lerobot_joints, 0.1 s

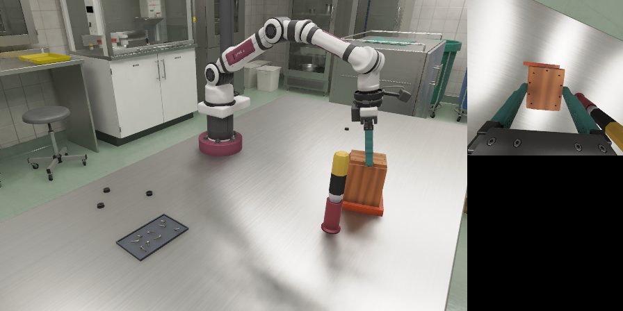R joints 9 53 55 -17 75 132, 566 -75 153, 16 4 -99, 28 -96 0, 73. Camera 745 -935 530, -53 73 -43, 81 59 0
{"j1.pos": 9.2, "j2.pos": 52.8, "j3.pos": 54.5, "j4.pos": -16.7, "j5.pos": 75.4, "j6.pos": 131.9, "grip.pos": 91}

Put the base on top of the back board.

{"j1.pos": 9.3, "j2.pos": 52.5, "j3.pos": 55.5, "j4.pos": -15.9, "j5.pos": 74.2, "j6.pos": 132.5, "grip.pos": 100}
